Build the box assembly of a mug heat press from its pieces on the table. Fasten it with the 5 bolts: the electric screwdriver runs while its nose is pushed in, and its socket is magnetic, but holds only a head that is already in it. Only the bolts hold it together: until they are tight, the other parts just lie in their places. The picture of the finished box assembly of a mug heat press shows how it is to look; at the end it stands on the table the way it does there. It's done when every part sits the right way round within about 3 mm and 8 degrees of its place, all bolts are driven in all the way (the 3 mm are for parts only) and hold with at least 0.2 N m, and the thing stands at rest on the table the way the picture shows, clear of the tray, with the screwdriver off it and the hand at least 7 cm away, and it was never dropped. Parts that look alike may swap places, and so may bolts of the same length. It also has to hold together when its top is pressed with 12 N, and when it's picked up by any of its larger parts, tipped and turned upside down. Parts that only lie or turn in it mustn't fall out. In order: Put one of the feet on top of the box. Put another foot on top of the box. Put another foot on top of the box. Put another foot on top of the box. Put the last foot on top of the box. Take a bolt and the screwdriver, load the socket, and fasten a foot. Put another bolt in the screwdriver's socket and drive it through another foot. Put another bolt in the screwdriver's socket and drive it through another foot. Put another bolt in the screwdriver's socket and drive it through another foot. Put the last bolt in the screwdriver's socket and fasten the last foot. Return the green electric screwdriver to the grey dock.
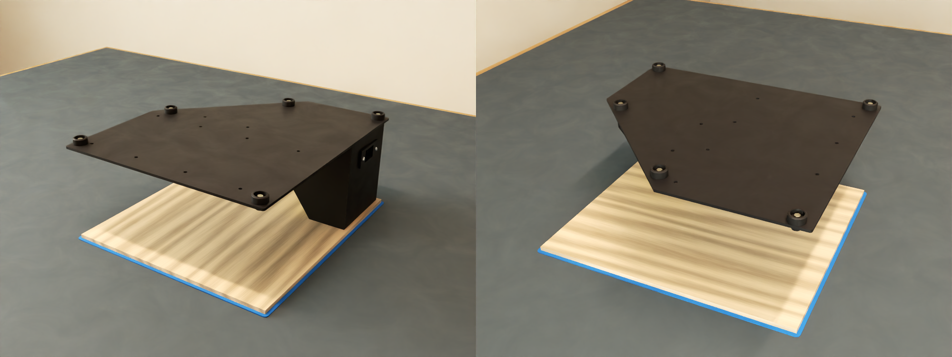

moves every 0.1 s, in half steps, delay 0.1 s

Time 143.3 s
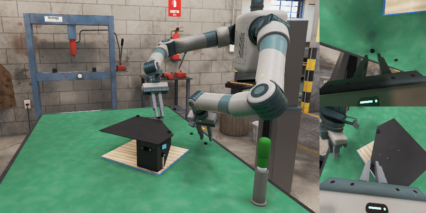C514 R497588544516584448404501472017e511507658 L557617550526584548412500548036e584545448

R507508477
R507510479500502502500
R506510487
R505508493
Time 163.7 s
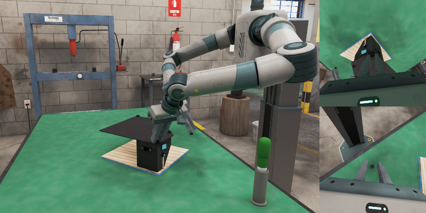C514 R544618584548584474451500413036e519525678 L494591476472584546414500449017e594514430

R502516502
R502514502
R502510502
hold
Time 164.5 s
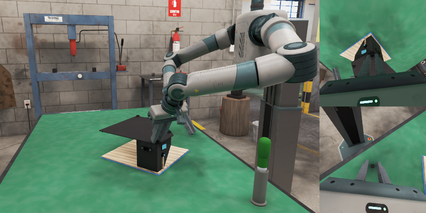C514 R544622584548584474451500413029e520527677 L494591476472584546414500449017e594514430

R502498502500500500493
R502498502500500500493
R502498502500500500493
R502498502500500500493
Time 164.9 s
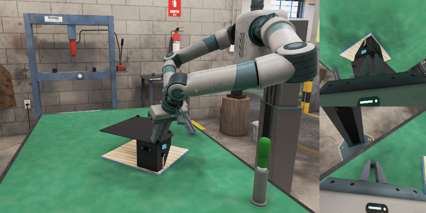C514 R544622584548584474451500413018e520527677 L494591476472584546414500449017e594514430

hold
R500498500500500500493
R500500500500500500504
hold
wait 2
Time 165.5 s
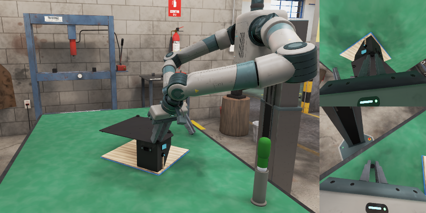C514 R544622583548584474451501413017e520527677 L494591476472584546414500449017e594514430

hold
hold
hold
hold
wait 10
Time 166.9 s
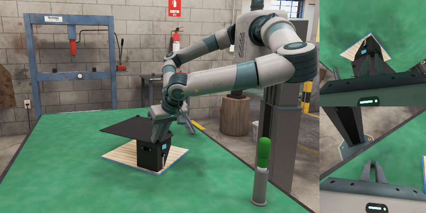C514 R544622583548584474451501413017e520527677 L494591476472584546414500449017e594514430

hold
hold
hold
hold
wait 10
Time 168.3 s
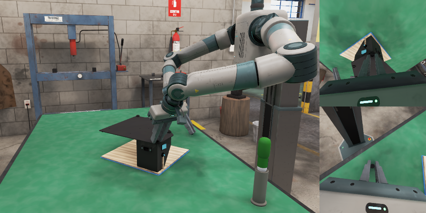C514 R544622583548584474451501413017e520527677 L494591476472584546414500449017e594514430

hold
hold
hold
hold
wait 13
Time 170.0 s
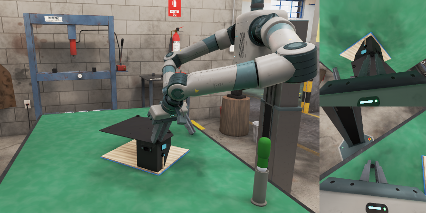C514 R544622583548584474451501413017e520527677 L494591476472584546414500449017e594514430

hold
hold
hold
hold
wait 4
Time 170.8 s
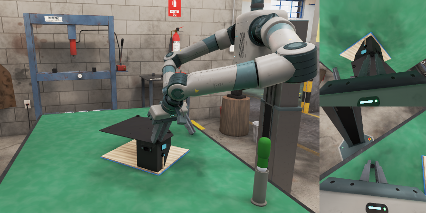C514 R544622583548584474451501413017e520527677 L494591476472584546414500449017e594514430

hold
hold
hold
hold
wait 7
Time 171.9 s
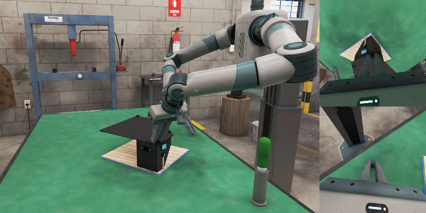C514 R544622583548584474451501413017e520527677 L494591476472584546414500449017e594514430

hold
hold
hold
hold
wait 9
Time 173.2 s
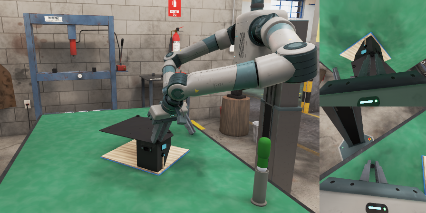C514 R544622583548584474451501413017e520527677 L494591476472584546414500449017e594514430

hold
hold
hold
hold
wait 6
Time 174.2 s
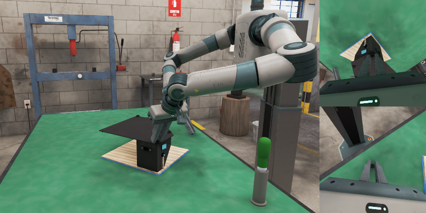C514 R544622583548584474451501413017e520527677 L494591476472584546414500449017e594514430

hold
hold
hold
hold
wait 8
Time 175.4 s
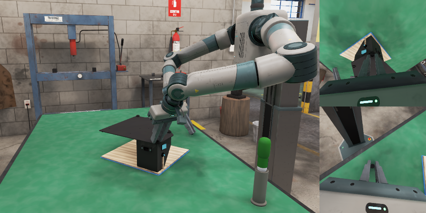C514 R544622583548584474451501413017e520527677 L494591476472584546414500449017e594514430

hold
hold
hold
hold
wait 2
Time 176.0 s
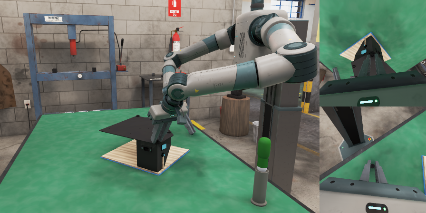C514 R544622583548584474451501413017e520527677 L494591476472584546414500449017e594514430

L502498504500500500515
L502498504500500500513
hold
hold
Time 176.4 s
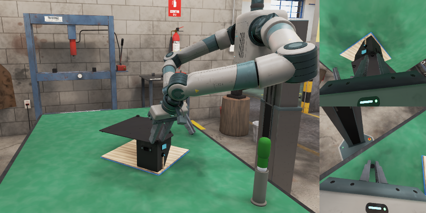C514 R544622583548584474451501413017e520527677 L494591477472584546414500449030e594514430

R502494502 L500494502
R502476502498500500500 L501476506
R501452496498502496500 L499458520502502502500
R502426482494506489500 L497442555507512507500
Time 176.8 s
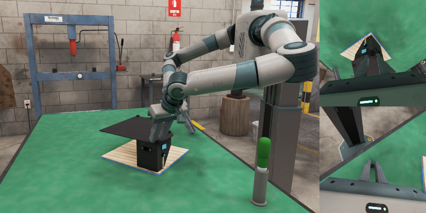C514 R544620583548584473451500413017e520527677 L494589477472584547414500449030e594514430

R502414466491512479500e493484505 L497444587514522514500
R498418454486516472500 L496452605519530520500e481518509
R495430448483518466500 L496464607521532521500
R493436446483520464500 L493472602523532523500
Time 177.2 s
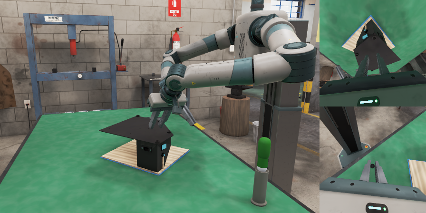C514 R544606577556576465445502416017e519523679 L493580491472578557408496460030e593514430

R493440448483520464500 L494478598523532523500
R492438453483520466500 L497480589523530525500
R492438455483520466500 L501480587524528527500
R491436459483520466500 L507480582524528527500
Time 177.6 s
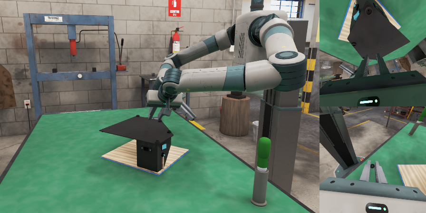C514 R542597569564561453437507422017e521529678 L491577506474567570404488476030e589520433

R489436463483520466500 L510480579524526529506
R488438467481518466500 L514482577524526529500
R486438470481520464500 L520484574524524531500
R486440474481520464500e520536501 L527484569524524531500
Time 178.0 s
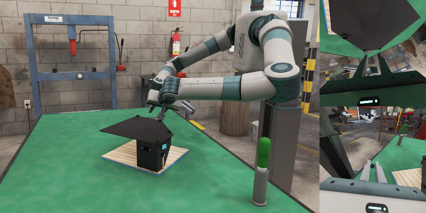C514 R540586562569541440431513429017e524535679 L493574520477551583404474489036e589529437

R489440477481520466500 L535484568524522531500
R488444481481520466500 L543482565524520533500
R488448487481520466500 L548482562526518533500
R489450491481520466500 L552482558526516533500
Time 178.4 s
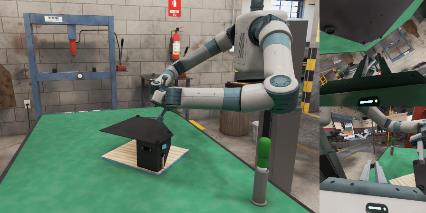C514 R537574557567517428426522437017e528541680 L499571533481532593411454498036e591538441

R490452497480520466500 L557484553526516533500
R490456501480520466500 L563484548527514535500
R491462507480520466500 L568484546527514535500
R492466515480520468500 L572486541527512535500e547556532
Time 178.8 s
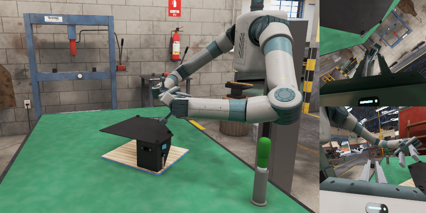C514 R535566556559495419424531443017e535549683 L509568542485513598422437497036e597549446

R493472521480522468500 L578486540527510535500
R493478527480522468500 L582484542529508535500
R496484533480522468500 L585484546529506535500
R499490538480522468500 L590482553529506537500
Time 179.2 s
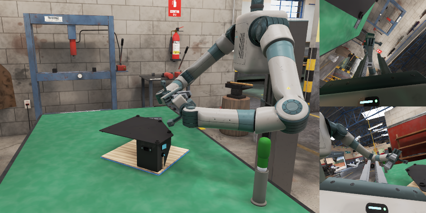C514 R533562559545475414424540449017e545558688 L522566549490494599437423489036e607558452

R499496542480522470500 L590484557527504535500
R502500544481520474500e572540527 L581484562524504529500
R501502540483518478500 L563486562519502522500
R502502532488514483500 L531488554514502514500
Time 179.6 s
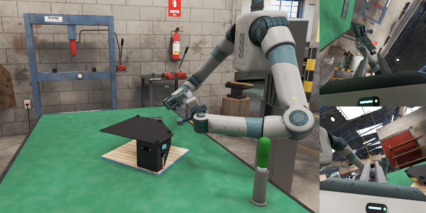C514 R533561566528459413425547454017e558567693 L537563559495477597453415477036e618569461

R501502522493508489500 L507494541
R502500512495504495500 L495498523
R501500506
L500500502
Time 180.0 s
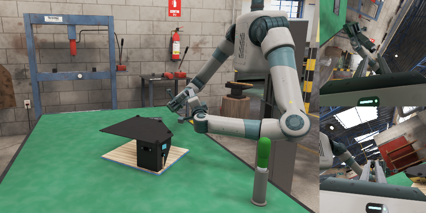C514 R533562570520453414426550455017e565570696 L539563566497472596457414474036e619574468

hold
hold
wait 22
L501498506
L498498512
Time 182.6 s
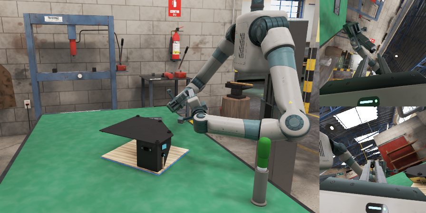C514 R533562570520453414426550455017e565570696 L539563566497472596457414474036e619574468

L494498519
L493498521
L492498519
L494498515
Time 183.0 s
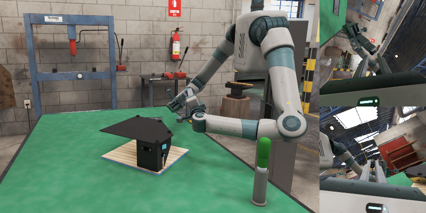C514 R533562570520453414426550455017e565570696 L537563569497472596457414474036e618575470

L497500510
hold
L501500504
L500498502500500502493
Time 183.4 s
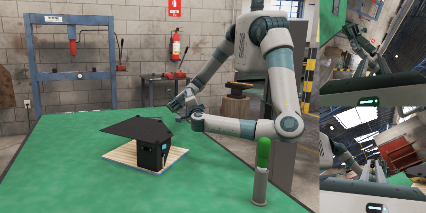C514 R533562570520453414426550455017e565570696 L537563571497472596457414474036e616576471

L502498502
L502498502500500500493
hold
L502498502500500500493
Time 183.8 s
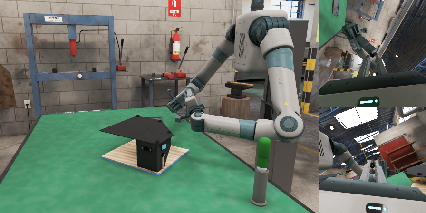C514 R533562570520453414426550455017e565570696 L536563571497472596457414474022e616576471

hold
L502498500500500500493
hold
hold
L502498502500500500504
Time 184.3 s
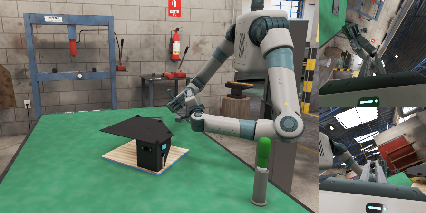C514 R533562570520453414426550455017e565570696 L537563571497472596457414474017e616576471

Le495496495
hold
hold
hold
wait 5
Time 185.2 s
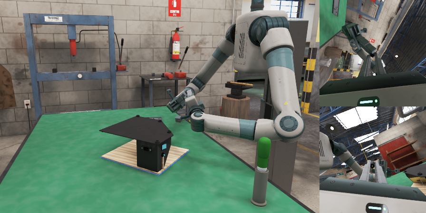C514 R533562570520453414426550455017e565570696 L537563571497472596457414474017e616575470

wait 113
R502498502500500500519
hold
hold
hold
hold
hold
R501500504 L504500498
R494500517 L508500485
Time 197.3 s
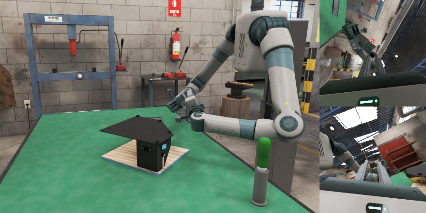C514 R533562570520453414426550455036e565570696 L537563571497472596457414474017e616576470

R489504538502500502500 L510502468498500500500
R489516570511502507500 L487506447493500493500
R498530595522504515500 L459510433486500486500
R507540604533506520500 L430512430481498476500
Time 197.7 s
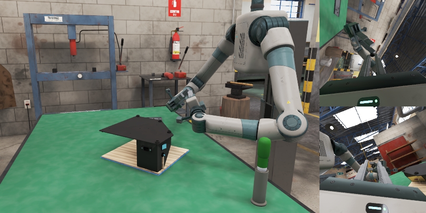C514 R531563576520455413425550456036e566568700 L537563566496474596456414475017e617573468

R513544601537504523500e514424605 L419512438476498473500
R518542590538502525500 L419512448476496471500
R519540582538502525500 L421512454474496469500
R518538576538502525500 L426512457474494469500
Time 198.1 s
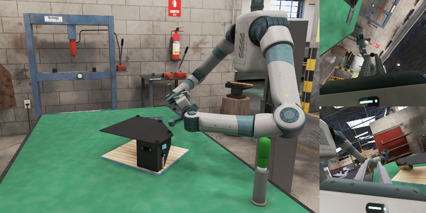C514 R532569592522474406419548468036e569556718 L525565556493485599445418484017e608565458

R519536572538500525500 L428508461474492469500
R517534570538498525500 L431510463476490469500
R515532569538498525500e507420556 L433510466476490469500
R511532569538498525500 L433510466476490471500
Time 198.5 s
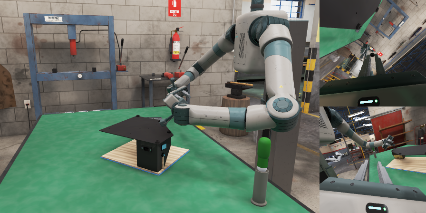C514 R536577607523503403410540480036e572543731 L510568547488504599429430494017e598556452

R507532568538496525493 L435508468476488471500
R503534566539496523500 L437508468476486471500
R496534563539494523493 L439508468476486471500
R492534562539494523500 L439508468478484471500
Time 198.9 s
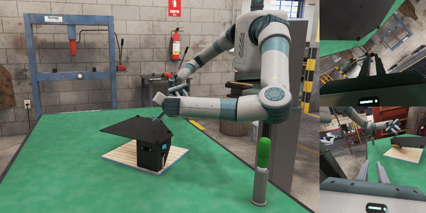C514 R537583619522529407405529487029e574530740 L498570541484521597417444498017e589548448

R485534558537492523493 L437510468478484471500e448452489
R479532557539492523500 L440510470478482471500
R473532556539490523494 L440508470476482473500
R469532554539490521500 L439508468476480473500
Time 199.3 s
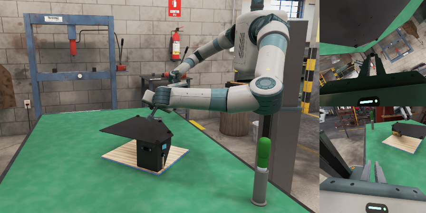C514 R534590629519552417402518489015e574521743 L487572536480536591408460496017e580540446

R465532553539490521500 L437508468479478475500
R460530550539488521500 L437510468479478475500
R456530546541488521500 L437512468479478475500
R451530543541488519500e449482478 L435510466479476475500
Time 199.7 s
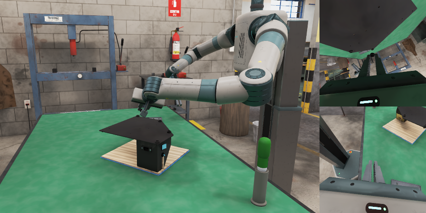C514 R528596639516573433401508486008e570515743 L476574530477551583404475489017e572533446

R447528541541488519500 L433510466479474477500
R443528540541486517500 L431510463479474479500
R440528538541486517500 L428510461479474479500
R436532538542486515500 L426514461479472479500
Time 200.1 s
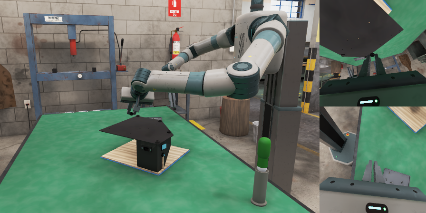C514 R518601646511588454402501479008e561513740 L464576524474565572404488477017e562528449

R433534541542486515500 L422516460479472479500
R431538543542484515500 L418520456479472480500
R427540546540484515500 L415524453480472482500e425472558
R433546543538486511500 L422528456480474486500
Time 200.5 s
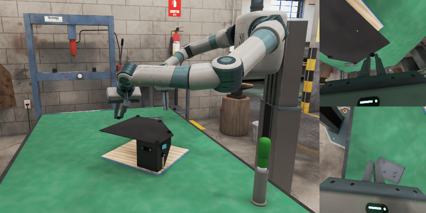C514 R506608653506597478405499470008e551513732 L450579517474576559407497462017e551524457

R440548538532488510500 L435530462485478490500
R461546525523492507500 L458532475489486493500
R479538513 L480530486494492497500
R497524504 L496518497
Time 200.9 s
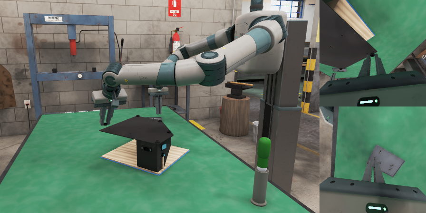C514 R495616660501600498407500463008e543516724 L437585510473583548413500450017e540521466

L502508500
hold
R502500500
hold
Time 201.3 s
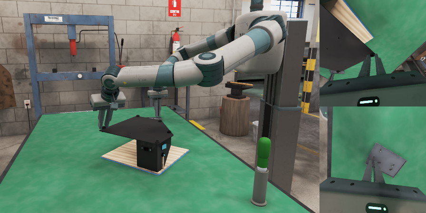C514 R494619661500600500407500462008e542517723 L436588509472584547414500449017e540522467

hold
hold
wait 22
L499498506
L496502515
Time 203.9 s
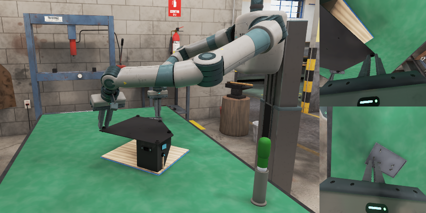C514 R494619661500600500407500462008e542517723 L436588509472584547414500449017e540522467

L491506521
L491508523
L492508519
L498508512
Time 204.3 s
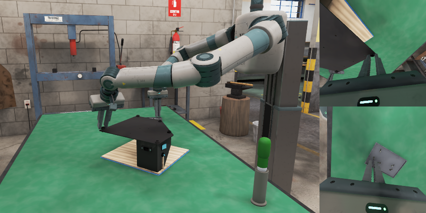C514 R494619661500600500407500462008e542517723 L435589512472584547414500449017e538523470

L501506504
L502504502
hold
hold
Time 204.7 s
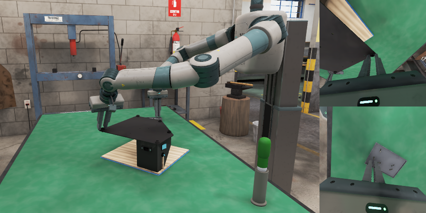C514 R494619661500600500407500462008e542517723 L434591514472584547414500449017e537524471

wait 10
L502498500
L502500500
hold
hold
hold
hold
hold
hold
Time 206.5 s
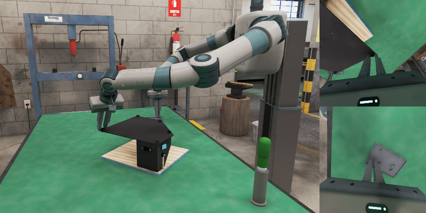C514 R494619661500600500407500462008e542517722 L434591514472584547414500449017e537524472

hold
hold
hold
hold
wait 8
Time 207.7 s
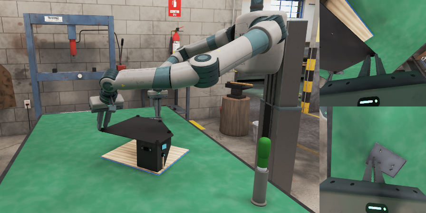C514 R494619661500600500407500462008e542517722 L434591514472584547414500449017e537524472

R503502496
R505506491
R505510489
R505514489
R503512492
